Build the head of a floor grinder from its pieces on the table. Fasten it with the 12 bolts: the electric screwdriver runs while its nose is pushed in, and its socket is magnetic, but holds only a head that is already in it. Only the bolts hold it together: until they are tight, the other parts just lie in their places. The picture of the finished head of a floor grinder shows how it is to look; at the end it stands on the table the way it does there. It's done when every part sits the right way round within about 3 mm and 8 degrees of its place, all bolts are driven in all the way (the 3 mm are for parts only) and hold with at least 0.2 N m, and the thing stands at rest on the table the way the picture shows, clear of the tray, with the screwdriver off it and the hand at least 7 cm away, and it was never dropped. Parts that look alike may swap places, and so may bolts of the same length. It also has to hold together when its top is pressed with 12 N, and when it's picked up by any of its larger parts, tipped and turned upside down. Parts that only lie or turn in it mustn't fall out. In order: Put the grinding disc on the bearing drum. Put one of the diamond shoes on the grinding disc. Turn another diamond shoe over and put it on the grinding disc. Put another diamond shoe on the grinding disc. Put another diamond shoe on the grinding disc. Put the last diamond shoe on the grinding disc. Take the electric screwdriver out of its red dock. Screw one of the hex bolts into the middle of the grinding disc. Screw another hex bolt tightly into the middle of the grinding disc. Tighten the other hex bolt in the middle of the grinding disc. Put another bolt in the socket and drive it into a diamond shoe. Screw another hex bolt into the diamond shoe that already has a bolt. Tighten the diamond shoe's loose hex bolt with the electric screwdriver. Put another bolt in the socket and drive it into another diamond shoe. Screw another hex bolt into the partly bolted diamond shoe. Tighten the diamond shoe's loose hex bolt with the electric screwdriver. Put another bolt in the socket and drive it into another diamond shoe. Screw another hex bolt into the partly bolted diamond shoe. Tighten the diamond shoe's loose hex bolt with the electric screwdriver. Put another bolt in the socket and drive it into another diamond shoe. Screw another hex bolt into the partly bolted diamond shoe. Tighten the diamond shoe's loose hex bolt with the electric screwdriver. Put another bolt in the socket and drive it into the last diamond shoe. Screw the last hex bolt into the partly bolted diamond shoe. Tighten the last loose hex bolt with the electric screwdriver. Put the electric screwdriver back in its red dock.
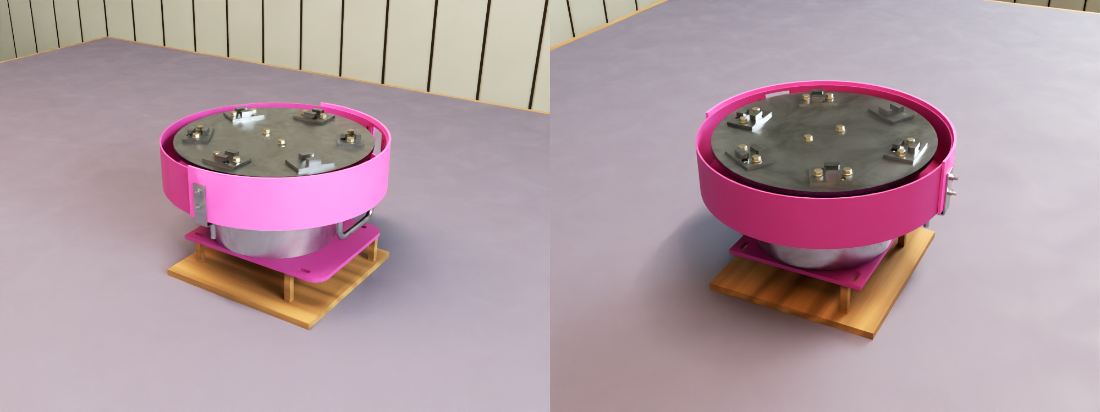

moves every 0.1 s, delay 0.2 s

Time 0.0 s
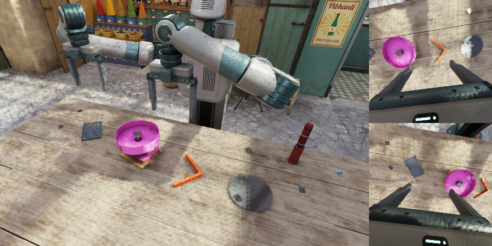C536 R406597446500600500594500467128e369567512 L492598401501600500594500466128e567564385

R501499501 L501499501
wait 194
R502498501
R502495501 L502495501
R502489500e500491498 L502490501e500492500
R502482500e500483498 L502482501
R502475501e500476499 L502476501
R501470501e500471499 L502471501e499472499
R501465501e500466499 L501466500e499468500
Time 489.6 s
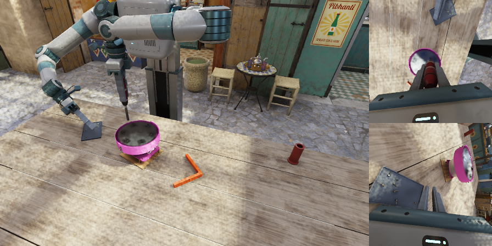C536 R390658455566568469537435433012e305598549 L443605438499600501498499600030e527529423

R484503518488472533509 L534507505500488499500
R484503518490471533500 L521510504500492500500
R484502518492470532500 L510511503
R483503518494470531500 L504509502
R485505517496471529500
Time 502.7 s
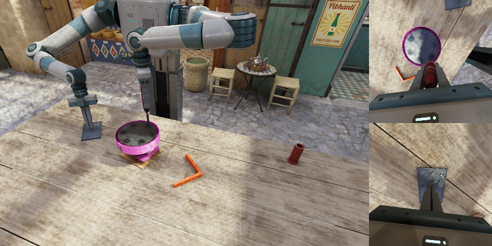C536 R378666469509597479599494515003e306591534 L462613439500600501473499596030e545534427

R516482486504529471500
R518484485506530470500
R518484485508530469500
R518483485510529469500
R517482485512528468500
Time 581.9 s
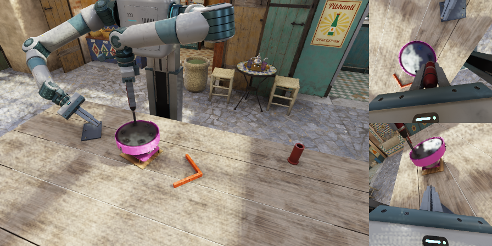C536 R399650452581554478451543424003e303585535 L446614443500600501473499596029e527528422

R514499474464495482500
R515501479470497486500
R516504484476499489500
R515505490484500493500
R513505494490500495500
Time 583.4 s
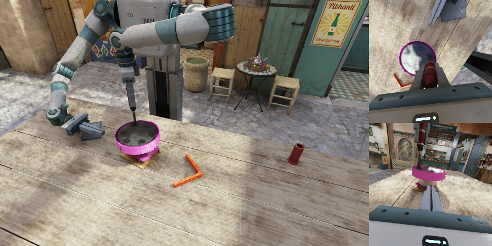C536 R408652439594510467467501406003e325619540 L446614443500600501473499596029e527528422

hold
L501500501
L501498501
L499494501500499500500
L497489500500497500500
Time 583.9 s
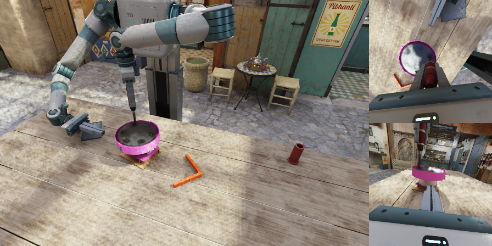C536 R408652439594510467467501406003e325619540 L446614443500600501473499596029e527528422

L489485498500492500500
L478483496499486500500
L465486493499477500500e467490497
L454490490499469500500
L447492489500463501500
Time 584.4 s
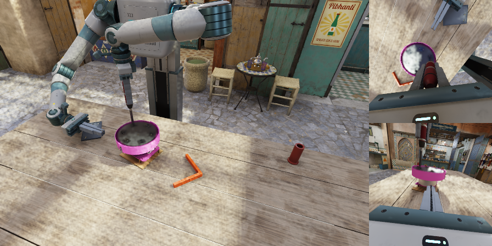C536 R408652439594510467467501406003e325619540 L441610442501600501460499592029e521525422

L446493491500460501500e449494499
L450495495499459501500
L456496499499459501500
L462498504499460501500
L467500506499461501500
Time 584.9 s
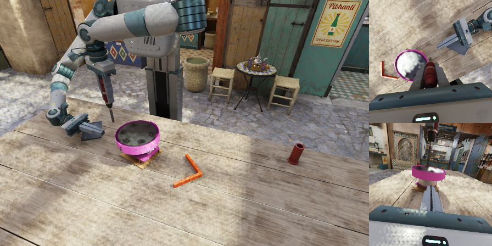C536 R408652439594510467467501406003e326619540 L419608438500600501418500557029e501523422

L473506507500465500500
L480513507500471500500
L487519505500479500500e482509502
L494521504499488501500
L499518502499494501500
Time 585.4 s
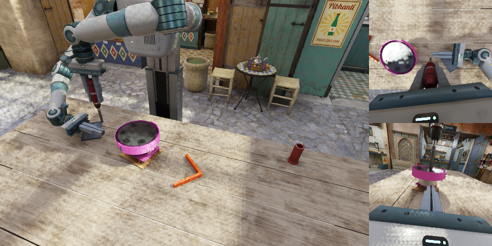C536 R408652439594510467467501406003e326619540 L409611441500600501401500516029e491523423

L500512502
L501507501500499500500
hold
hold
hold
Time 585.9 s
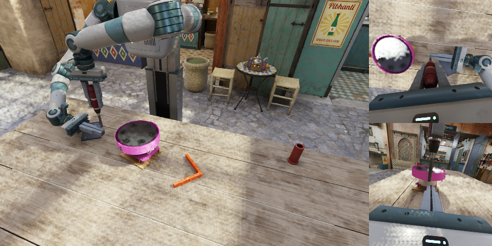C536 R408652439594510467467501406003e325619540 L407617441500600500400500508029e487527424

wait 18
L502499500
L502500496
L501501493
L501502494
L501503497
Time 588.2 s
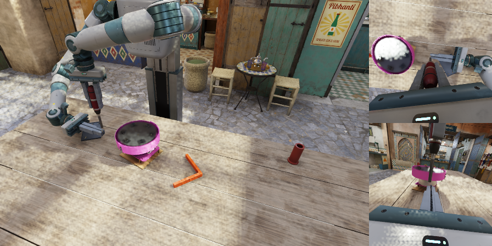C536 R408652439594510467467501406003e325619540 L407618440500600500400500508029e488527423

L501503499
L501503500
L501503501
L501503501500503500500
L502503501500513500500
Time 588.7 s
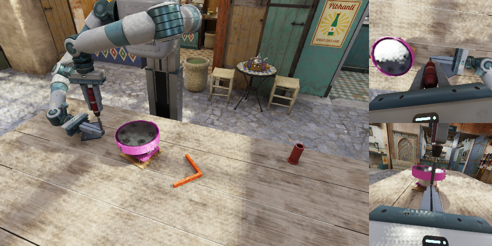C536 R408652439594510467467501406003e325619540 L407620439500600500400500508029e488528423

L502503501500524500500
L502502501500531500500
L502501500500535500500
L503500500500536500500
L503499500500536500500e501503499
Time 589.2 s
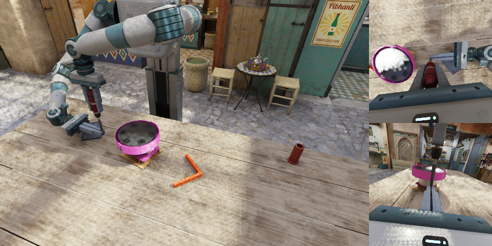C536 R408652439594510467467501406003e325619540 L407621439500600500408500538029e488530423

L502499500500536500500
L502499500500537500500
L502500501500537500500
L501500501500537500500
L501500500500536500500
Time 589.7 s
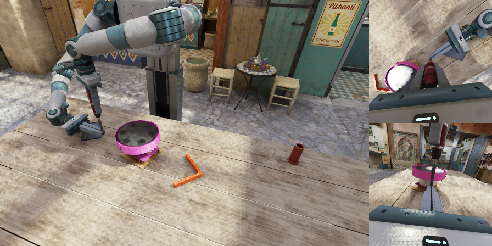C536 R408652439594510467467501406003e325619540 L408621439500600501435499576029e489531423

L501500500500536500500
L501499501500536500500
L501499501500537500500
L501499501500537500500e499502500
L501499501500537500500
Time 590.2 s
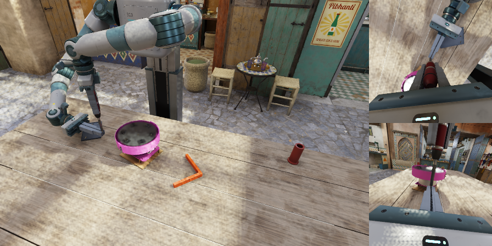C536 R408652439594510467467501406003e325619540 L408621438500600501481499598029e489533422

L501499501500536500500
L501499501500536500500
L501499500500536500500
L501499500501537500500
L501499500501537500500
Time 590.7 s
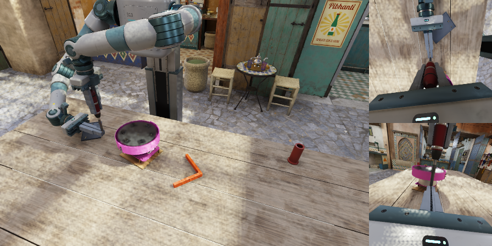C536 R408652439594510467467501406003e325619540 L408621438501600501533499594029e488533422

L501499500500534500500
L501498501500524500500
hold
hold
hold
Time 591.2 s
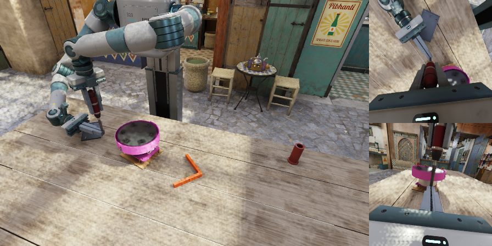C536 R408652439594510467467501406003e326619540 L407621438501600501572499569029e488535422

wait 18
R501499501500500500514
R501499501500500501506
R499499501500500501507 L502497501
R493500504503500502497 L502493501500499500500
R485502508507499504500 L503489501500497500500
